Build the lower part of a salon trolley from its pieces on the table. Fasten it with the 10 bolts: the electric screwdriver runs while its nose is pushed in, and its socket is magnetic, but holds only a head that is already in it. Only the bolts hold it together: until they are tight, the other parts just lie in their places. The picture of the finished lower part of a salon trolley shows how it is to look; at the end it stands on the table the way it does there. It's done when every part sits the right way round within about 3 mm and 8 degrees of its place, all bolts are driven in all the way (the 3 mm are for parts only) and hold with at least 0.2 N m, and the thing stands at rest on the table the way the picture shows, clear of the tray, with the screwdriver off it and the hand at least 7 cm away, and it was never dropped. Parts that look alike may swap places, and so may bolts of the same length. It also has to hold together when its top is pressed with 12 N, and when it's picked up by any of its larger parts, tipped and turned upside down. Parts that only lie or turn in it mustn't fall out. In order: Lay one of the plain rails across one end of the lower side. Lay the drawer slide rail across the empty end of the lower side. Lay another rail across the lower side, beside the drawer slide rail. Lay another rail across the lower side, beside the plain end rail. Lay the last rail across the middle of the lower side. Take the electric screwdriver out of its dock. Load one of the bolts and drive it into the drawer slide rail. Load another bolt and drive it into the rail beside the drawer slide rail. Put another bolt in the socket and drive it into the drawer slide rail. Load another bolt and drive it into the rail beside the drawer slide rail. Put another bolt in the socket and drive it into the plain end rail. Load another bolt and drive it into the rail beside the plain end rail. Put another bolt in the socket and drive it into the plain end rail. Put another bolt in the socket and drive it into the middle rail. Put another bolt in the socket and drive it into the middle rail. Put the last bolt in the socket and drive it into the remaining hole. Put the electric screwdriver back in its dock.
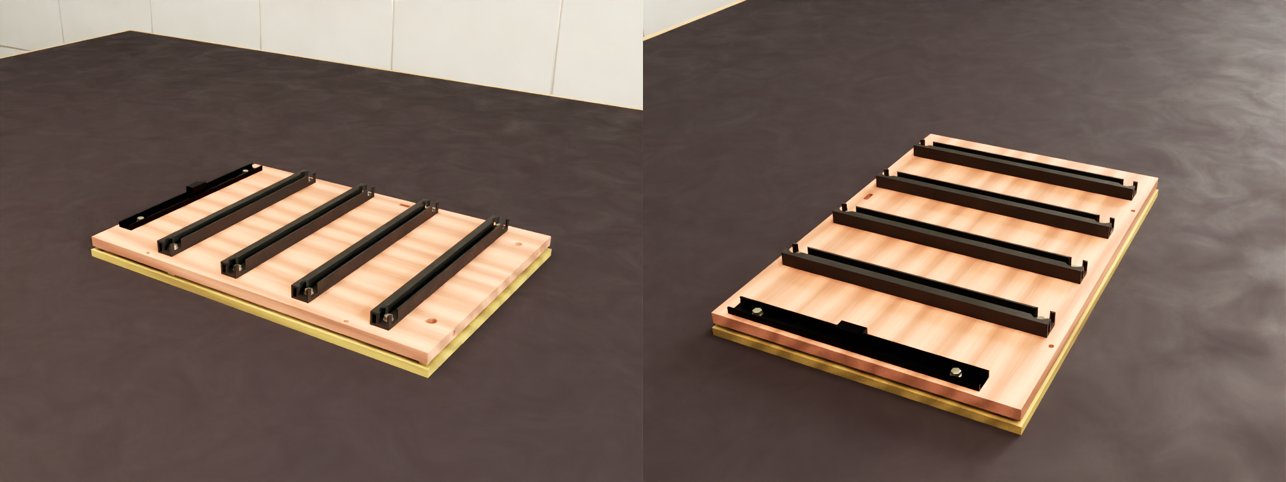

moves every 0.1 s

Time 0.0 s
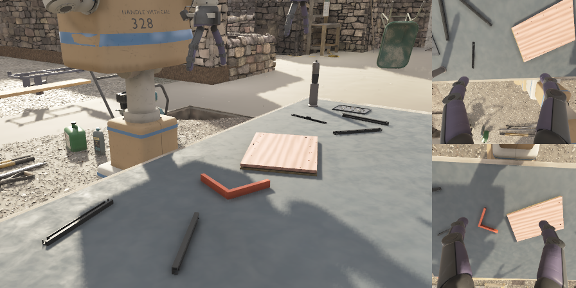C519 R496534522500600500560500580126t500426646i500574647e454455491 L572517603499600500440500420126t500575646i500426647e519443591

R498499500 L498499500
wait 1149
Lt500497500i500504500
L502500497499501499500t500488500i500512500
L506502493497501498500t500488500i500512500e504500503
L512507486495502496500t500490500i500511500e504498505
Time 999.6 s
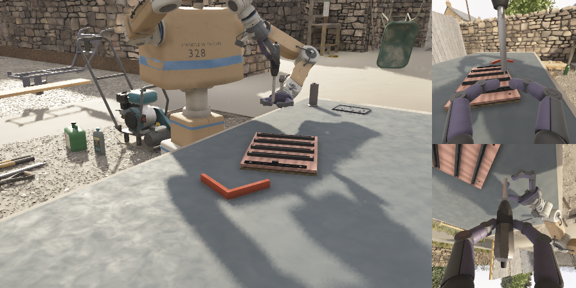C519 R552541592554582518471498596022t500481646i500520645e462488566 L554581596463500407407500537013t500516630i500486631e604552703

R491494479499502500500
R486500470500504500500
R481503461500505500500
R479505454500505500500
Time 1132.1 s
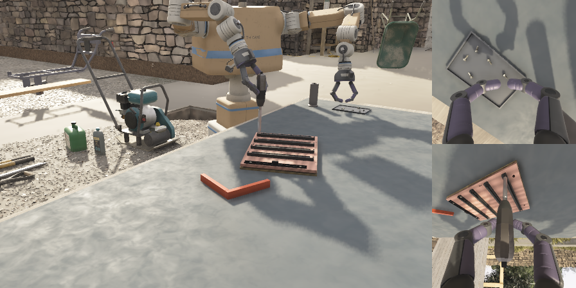C519 R539563576543582462566499575022t500481645i500520645e467502640 L647600685501598480400499490010t500514630i500487631e666505743

R499501501
R499501501
hold
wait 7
R499500502
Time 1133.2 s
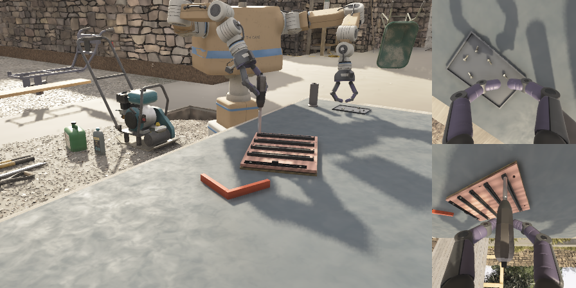C519 R539564576543582462566499575022t500481645i500520645e467502640 L647600685501598480400499490010t500514630i500487631e666505743

R499503502
R499504502
R499504501
R498506502
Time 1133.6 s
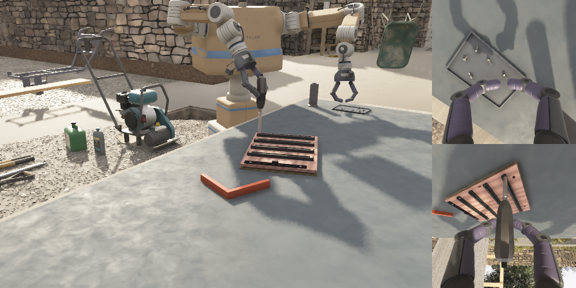C519 R539565576544581462566499575022t500482645i500520645e467503640 L647600685501598480400499490010t500514630i500487631e666505743

R498505502500500500500
hold
R499504501
hold
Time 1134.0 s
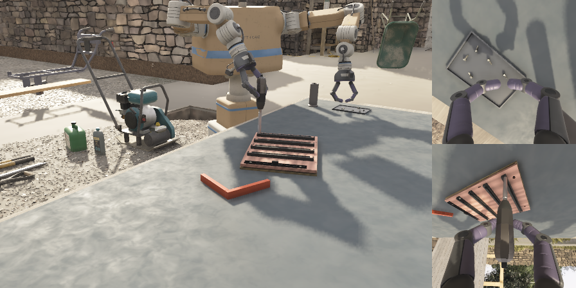C519 R539566576544581461566499575022t500482645i500521645e467504640 L647600686501598480400499490010t500514630i500487631e666505743

R498504502
R498504502
hold
R498504501
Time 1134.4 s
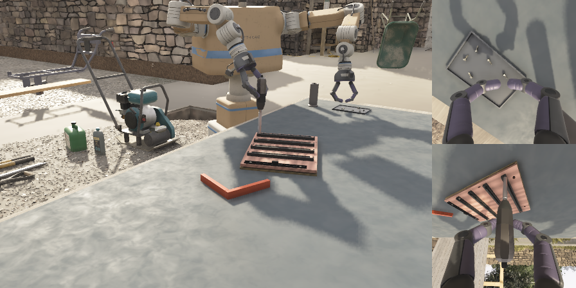C519 R539566576544581461566499575022t500482645i500521645e467504640 L647600686501598480400499490010t500514630i500487631e666505743

hold
R498504502
hold
R498504502
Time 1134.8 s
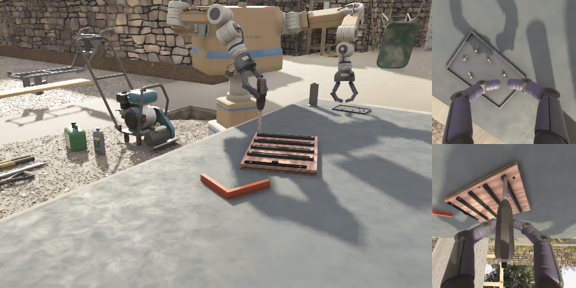C519 R539567576544581462566499575022t500482645i500521645e467504640 L647600686501598480400499490010t500514630i500487631e666505743

hold
R498505501
hold
hold
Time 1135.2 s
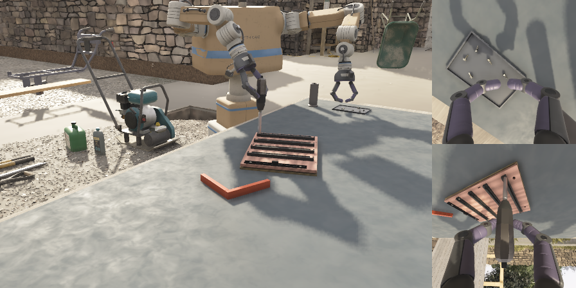C519 R539567576544581461566499575022t500482645i500521645e467504640 L647600686501598480400499490010t500514630i500487631e666505743

hold
hold
hold
hold
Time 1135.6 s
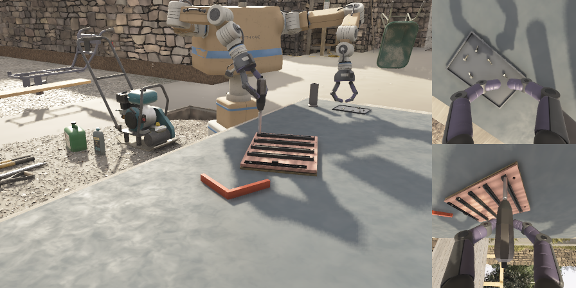C519 R539567576544581462566499575022t500482645i500521645e467504640 L647600686501598480400499490010t500514630i500487631e666505743

hold
R498504502
hold
hold
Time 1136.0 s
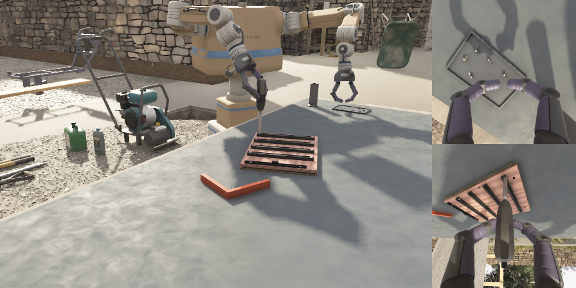C519 R539567576544581462566499575022t500482645i500521645e467504640 L647600686501598480400499490010t500514630i500487631e666505743

R498504501
hold
hold
R498504502
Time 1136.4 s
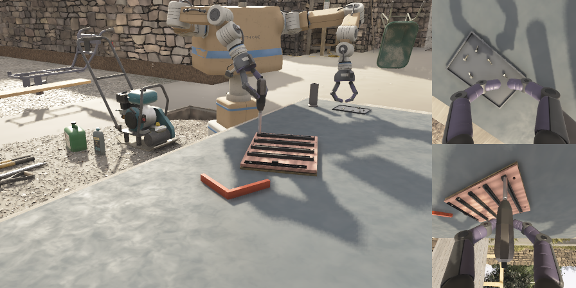C519 R539567576544581462566499575022t500482645i500521645e467504640 L647600685501598480400499490010t500514630i500487631e666505743

hold
hold
R498504501
hold
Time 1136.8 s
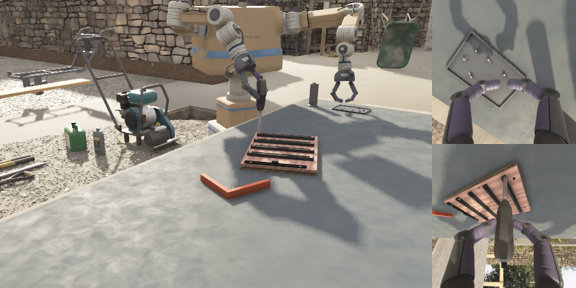C519 R539567576544581462566499575022t500481646i500520645e467504640 L647600686501598480400499490010t500514630i500487631e666505743

Ri500456473
R498505502
hold
R498504502
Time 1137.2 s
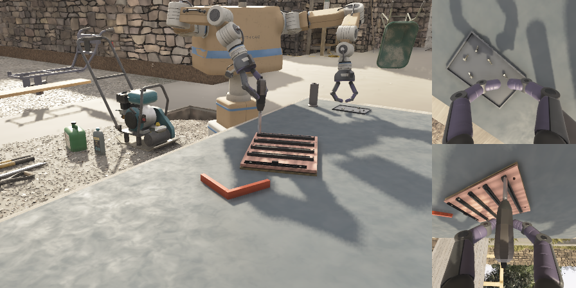C519 R539567576544581461566500575022t500481646i500520645e467504640 L647600686501598480400499490010t500514630i500487631e666505743

hold
hold
hold
Re508541496
Le500501499
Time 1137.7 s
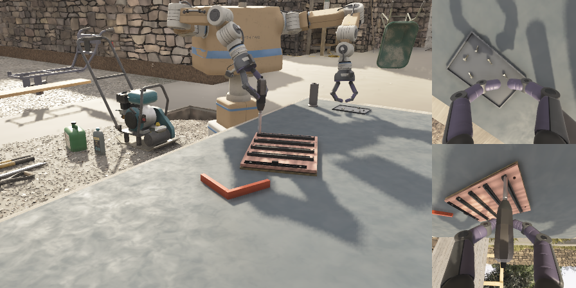C519 R540567576544580460566500575022t500481646i500520645e467509639 L647600685501598479400499490010t500514630i500487631e666506743

hold
Rt500532482
Ri500456473
hold
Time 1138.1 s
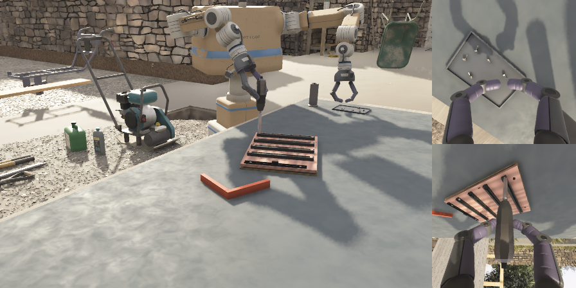C519 R539567576544581461566499575022t500482645i500520645e467513639 L647600686501598480400499490010t500514630i500487631e666506743

hold
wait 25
R499501502501502501500 L498501500
R499498503500505501500 L497505500500499500500
R499497503500506500500 L497510500500498500500
